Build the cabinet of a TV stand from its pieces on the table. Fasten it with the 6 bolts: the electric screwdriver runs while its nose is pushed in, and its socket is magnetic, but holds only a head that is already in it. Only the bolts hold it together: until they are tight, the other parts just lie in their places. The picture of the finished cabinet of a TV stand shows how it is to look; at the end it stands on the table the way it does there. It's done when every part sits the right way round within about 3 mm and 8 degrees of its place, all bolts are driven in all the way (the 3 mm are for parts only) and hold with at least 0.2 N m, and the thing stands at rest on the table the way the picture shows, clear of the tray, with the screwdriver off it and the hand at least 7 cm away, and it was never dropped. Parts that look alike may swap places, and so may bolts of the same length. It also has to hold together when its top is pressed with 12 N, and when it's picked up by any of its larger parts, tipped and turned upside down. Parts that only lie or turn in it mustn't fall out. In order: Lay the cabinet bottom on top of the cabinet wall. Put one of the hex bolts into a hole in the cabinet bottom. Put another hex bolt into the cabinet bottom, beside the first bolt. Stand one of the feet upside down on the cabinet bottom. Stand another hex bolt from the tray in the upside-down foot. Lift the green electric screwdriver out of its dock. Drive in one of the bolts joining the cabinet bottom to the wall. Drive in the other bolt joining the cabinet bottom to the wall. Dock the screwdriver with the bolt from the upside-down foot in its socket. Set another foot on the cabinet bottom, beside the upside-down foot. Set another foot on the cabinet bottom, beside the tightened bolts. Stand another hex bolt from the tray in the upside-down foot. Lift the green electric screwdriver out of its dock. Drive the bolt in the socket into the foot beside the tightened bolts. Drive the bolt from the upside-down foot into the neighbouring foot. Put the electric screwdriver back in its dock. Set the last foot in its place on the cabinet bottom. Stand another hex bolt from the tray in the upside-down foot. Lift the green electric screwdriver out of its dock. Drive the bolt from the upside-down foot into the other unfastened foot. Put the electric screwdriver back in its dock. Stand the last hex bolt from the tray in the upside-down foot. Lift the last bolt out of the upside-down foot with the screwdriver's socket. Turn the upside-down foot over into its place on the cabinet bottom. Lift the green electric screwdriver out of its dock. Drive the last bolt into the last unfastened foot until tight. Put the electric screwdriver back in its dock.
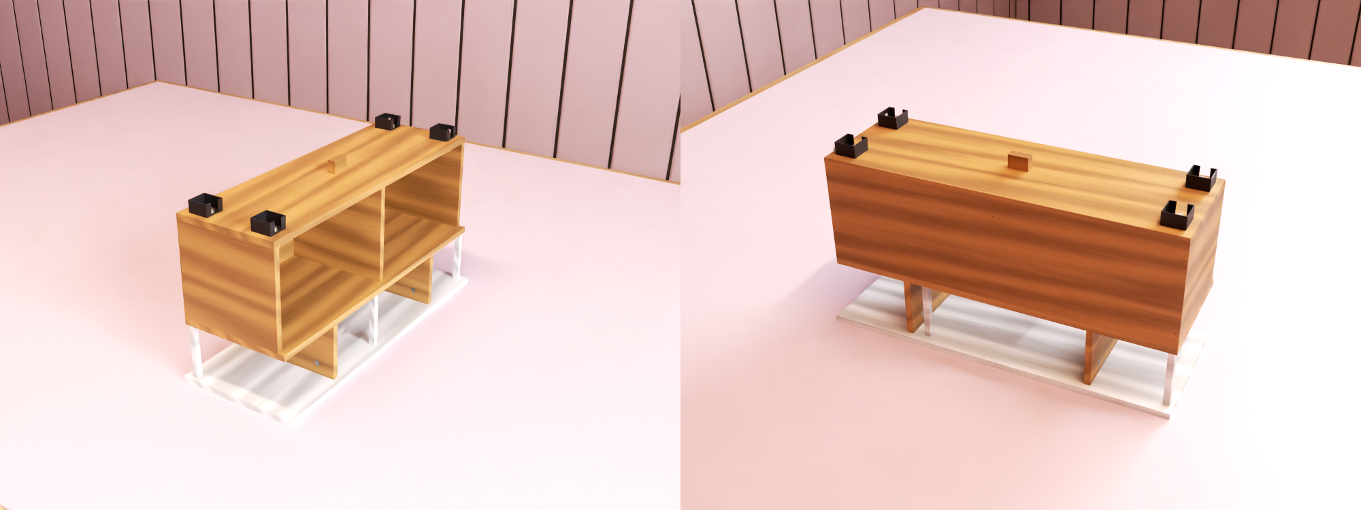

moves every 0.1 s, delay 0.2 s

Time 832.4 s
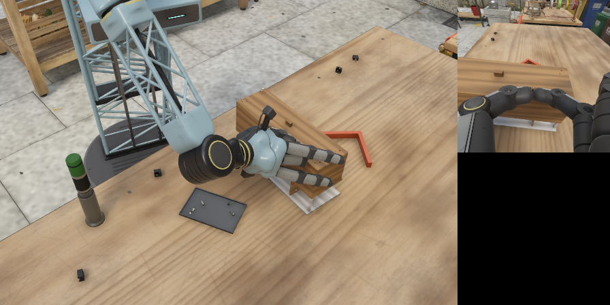C545 R539670431571540558564498423000t500487658i530613667m500509660r470612667e434567460

R492478513487487500500
R493485514486486500500r500498501
R492488514486486499500
R491490514486486499500
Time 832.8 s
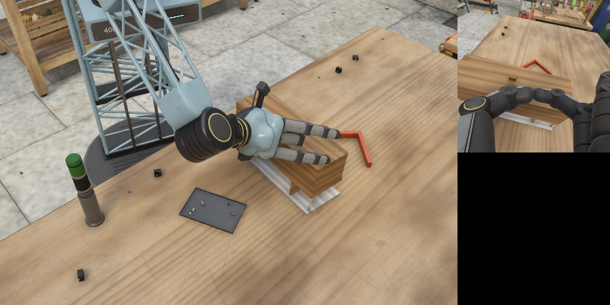C545 R535660436562549561575486435000t500487659i530610669m500509660r470607670e434556467

R491492515486486500500
R492493517486486500500
R491494517485486500500
R490496517485486500500
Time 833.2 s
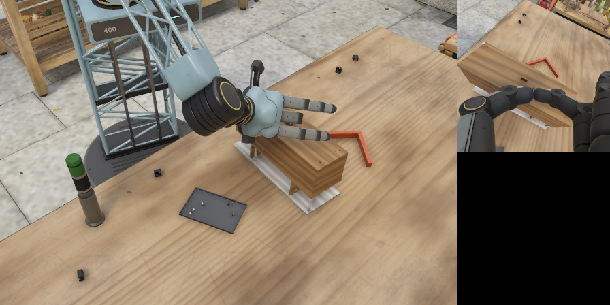C545 R531657442551561561585474454000t500487659i530610669m500509660r470607670e436547473

R491497517486486500500i500504497e507477521
R492497517486486500500
R492497517486486500500
R491498517485486500500
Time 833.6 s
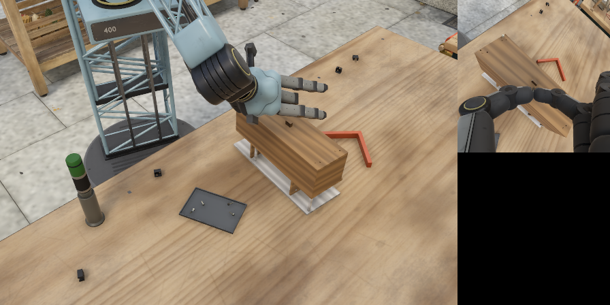C545 R527656449540573556592467478000t500487659i530610669m500509660r470607670e437537482

R491499517485486500500
R491499518486486500500
R491499518486487500500
R490499518485487500500
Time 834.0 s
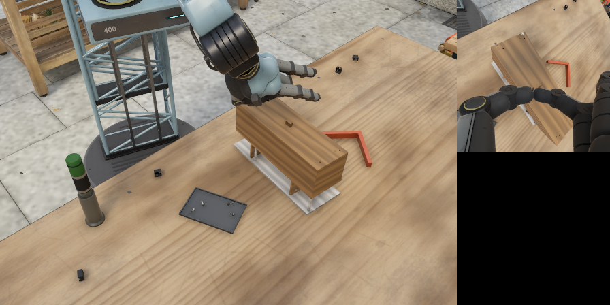C545 R523656455530583546593464504000t500488659i530611668m500509660r470607670e437528491

R491500519485486500500
R491500518486486500500
R490501517486487500500
R490502517485487500500
